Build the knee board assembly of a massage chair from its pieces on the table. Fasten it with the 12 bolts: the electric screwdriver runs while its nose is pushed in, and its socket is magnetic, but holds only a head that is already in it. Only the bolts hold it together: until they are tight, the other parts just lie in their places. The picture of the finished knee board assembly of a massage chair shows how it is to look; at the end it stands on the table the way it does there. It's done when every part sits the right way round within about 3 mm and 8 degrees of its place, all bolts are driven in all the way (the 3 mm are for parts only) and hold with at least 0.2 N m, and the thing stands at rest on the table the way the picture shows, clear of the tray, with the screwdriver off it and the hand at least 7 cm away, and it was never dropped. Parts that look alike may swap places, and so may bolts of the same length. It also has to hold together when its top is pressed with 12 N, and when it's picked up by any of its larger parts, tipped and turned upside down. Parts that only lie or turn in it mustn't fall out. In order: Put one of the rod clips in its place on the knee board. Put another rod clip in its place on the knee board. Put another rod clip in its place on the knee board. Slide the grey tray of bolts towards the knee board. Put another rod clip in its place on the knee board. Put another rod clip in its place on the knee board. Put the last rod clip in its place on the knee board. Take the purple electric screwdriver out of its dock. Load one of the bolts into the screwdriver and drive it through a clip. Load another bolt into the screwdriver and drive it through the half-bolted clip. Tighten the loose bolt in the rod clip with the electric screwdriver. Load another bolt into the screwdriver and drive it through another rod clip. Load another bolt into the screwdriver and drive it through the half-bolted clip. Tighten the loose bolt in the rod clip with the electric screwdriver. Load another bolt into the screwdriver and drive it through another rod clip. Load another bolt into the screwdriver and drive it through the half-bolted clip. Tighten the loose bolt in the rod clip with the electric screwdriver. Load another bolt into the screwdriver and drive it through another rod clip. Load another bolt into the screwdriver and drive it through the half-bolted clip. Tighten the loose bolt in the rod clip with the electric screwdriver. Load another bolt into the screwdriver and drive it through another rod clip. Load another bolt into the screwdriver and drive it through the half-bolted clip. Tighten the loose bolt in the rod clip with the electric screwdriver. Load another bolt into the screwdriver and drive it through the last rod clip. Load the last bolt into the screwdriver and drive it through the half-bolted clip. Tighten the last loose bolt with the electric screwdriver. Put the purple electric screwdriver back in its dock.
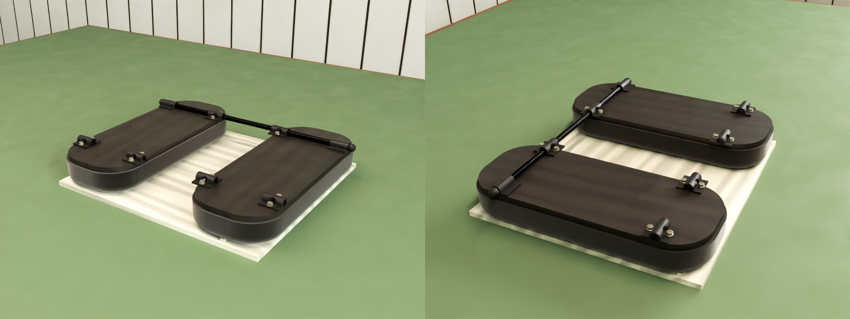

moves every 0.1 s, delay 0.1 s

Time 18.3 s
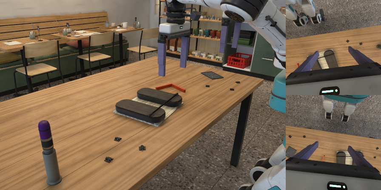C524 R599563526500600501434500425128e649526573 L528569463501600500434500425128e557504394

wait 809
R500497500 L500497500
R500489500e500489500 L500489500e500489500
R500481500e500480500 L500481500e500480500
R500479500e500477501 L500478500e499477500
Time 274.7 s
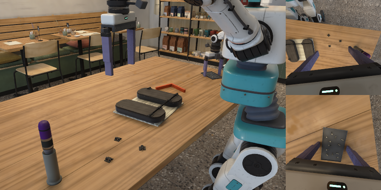C524 R626641662500600500594500534114e658539604 L481559438501600500456500410128e528494379

hold
hold
hold
hold
hold
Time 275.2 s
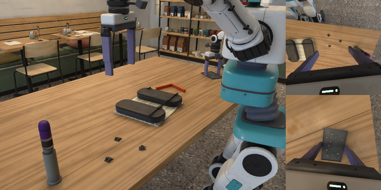C524 R625641662500600500594500534096e658539604 L481559438501600500456500410128e528494379

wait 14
R501499500
R500498500
R500497500
R500496499
R499496497
R496495494
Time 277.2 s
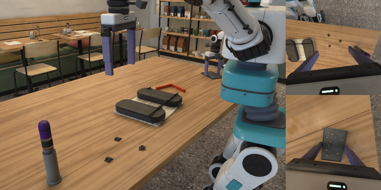C524 R626641661500600500594500534096e659538604 L481559438501600500456500410128e528494379

R494495491
R492495487
R492496484
R491497479
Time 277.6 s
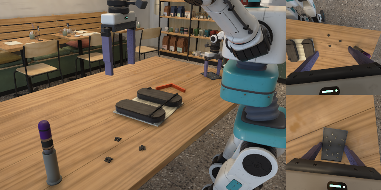C524 R623640657500600500594500534096e661537603 L481559438501600500456500410128e528494379

R489495475
R488494473
R488495473499500501500
R488497472
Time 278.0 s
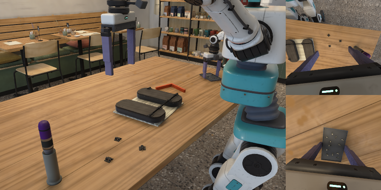C524 R619640648500600500594500534096e665535601 L481559438501600500456500410128e528494379

R487497472
R487497472
R487497473
R487497473
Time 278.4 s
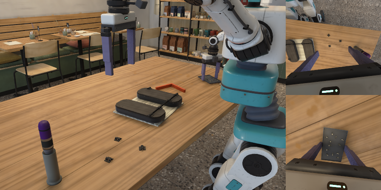C524 R613640634500600500594500534096e667533600 L481559438501600500456500410128e528494379

R488497472
R488497471
R488497472
R487497472
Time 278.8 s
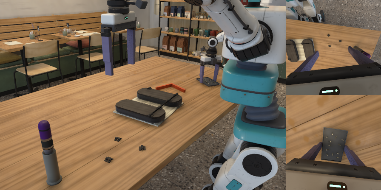C524 R608640622500600500594500534096e668533600 L481559438501600500456500410128e528494379

R487497472
R487496471
R487496471
R487496471
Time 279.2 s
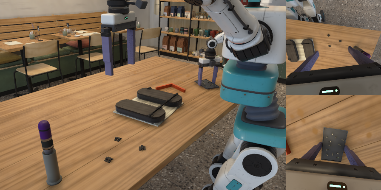C524 R602639610500600499594501534096e666534601 L481559438501600500456500410128e528494379

R487496472
R487497472
R487498472
R488498473
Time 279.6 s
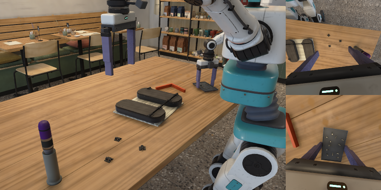C524 R597639598500600499594501534096e662536602 L481559438501600500456500410128e528494379

R488497473
R489497476
R492498479
R493498483
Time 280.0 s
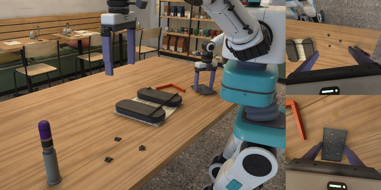C524 R592639587500600499594501534096e657540604 L481559438501600500456500410128e528494379

R495497486
R496497491
R497498493e493500502
R499499496
